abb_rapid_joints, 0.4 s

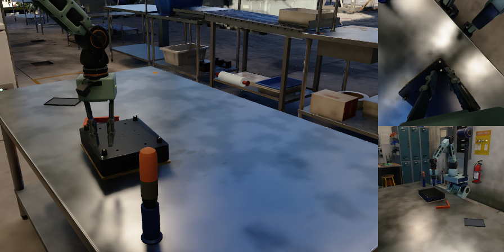R joints -32 20 -19 118 10 43 128, 430 107 114, 0 0 -100, -85 52 0, 27. Torso joints 282. Base. Camera 83 -780 532, 54 75 -38, 81 -59 -1
MoveAbsJ [-31.8,19.8,-19.4,118.1,9.5,43.2,128.3], vmax, fine, tool0;
g_MoveTo 27.3;
Set_torso [281.7];
Set_base [0.0,0.0,0.0];

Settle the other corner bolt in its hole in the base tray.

MoveAbsJ [-32.2,18.7,-19.7,117.4,8.9,45.1,128.8], vmax, fine, tool0;
Set_base [0.0,-0.1,0.0];
